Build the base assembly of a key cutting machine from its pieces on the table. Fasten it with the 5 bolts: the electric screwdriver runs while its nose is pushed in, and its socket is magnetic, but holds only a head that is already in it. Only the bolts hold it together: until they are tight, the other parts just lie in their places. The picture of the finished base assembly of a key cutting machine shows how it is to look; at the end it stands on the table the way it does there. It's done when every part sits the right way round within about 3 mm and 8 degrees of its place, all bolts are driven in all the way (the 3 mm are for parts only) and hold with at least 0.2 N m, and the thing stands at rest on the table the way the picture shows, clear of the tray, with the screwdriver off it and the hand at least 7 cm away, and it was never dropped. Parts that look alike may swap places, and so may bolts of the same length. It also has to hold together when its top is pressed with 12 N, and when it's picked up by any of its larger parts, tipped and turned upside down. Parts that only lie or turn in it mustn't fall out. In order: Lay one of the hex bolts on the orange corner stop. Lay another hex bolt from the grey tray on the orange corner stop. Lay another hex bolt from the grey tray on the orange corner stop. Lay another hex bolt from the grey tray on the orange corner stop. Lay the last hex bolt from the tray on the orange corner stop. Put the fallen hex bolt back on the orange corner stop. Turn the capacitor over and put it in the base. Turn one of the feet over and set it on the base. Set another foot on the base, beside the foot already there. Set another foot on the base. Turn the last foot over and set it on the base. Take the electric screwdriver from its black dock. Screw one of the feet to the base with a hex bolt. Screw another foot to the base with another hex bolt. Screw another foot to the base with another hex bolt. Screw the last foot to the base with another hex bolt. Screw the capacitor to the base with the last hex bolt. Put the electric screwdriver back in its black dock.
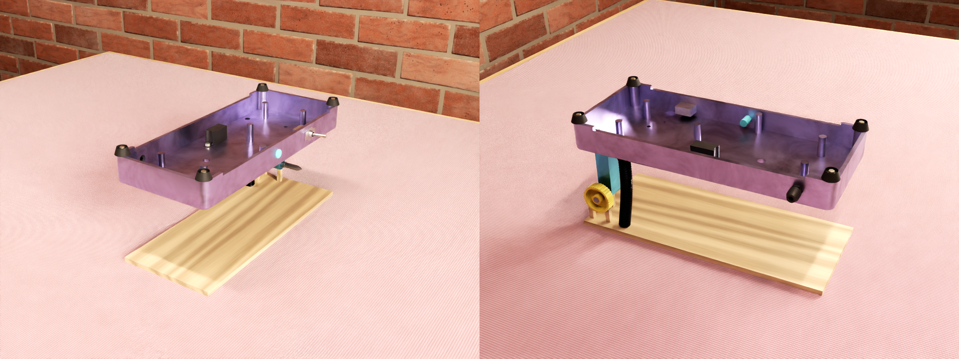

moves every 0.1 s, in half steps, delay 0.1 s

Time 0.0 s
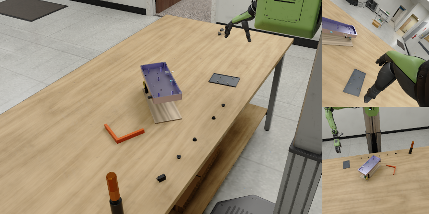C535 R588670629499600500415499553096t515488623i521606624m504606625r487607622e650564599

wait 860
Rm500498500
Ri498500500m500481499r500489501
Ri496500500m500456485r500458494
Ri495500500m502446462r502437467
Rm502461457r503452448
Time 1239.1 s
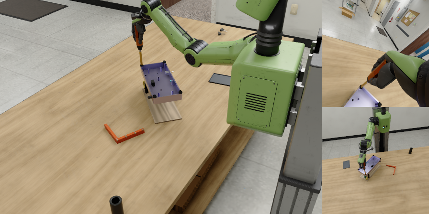C535 R468663615495600501453496588020t517529624i524562625m507566625r490543556e531653556

Rt502528489
hold
R497500501
R499496502
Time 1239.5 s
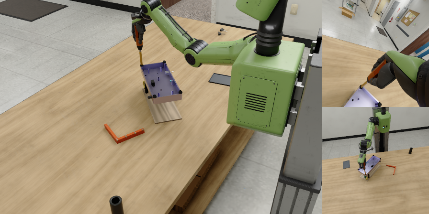C535 R468663615495600501453496588020t516529624i524562625m507566625r490543556e531653556

R500492500
R500488500
R498486499
R501482498t502528489
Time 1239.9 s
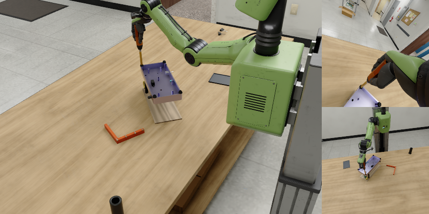C535 R468662615495600500453497588020t516529624i524562625m507566625r490543556e531652556

R501484496500500500500
R500488500
R500492500
hold
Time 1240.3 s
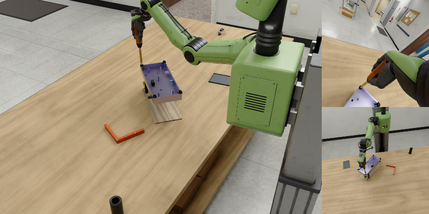C535 R468660615495600500453497588020t516529624i523562625m507566625r490543556e530651557

hold
hold
Rt501528489
hold
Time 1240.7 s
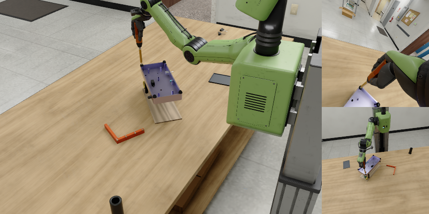C535 R468659615495600500453497588020t516529624i523562625m507566625r490543556e530651557

hold
Ri498485494
hold
hold
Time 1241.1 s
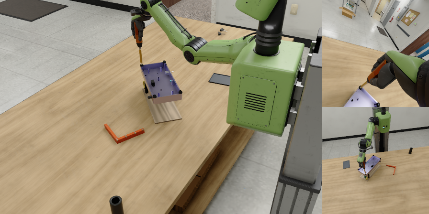C535 R468659615495600500453497588020t515529624i524562625m507566625r490543556e530651557

Rt503528489
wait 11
Rt504528489
hold
hold
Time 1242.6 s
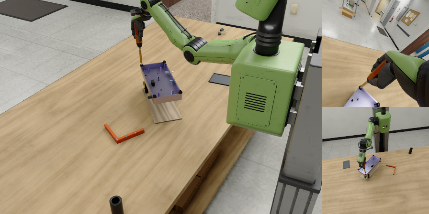C535 R468659615495600500453497588020t515529624i525561625m507566625r490543556e530651557

hold
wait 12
Rt502528489
hold
hold
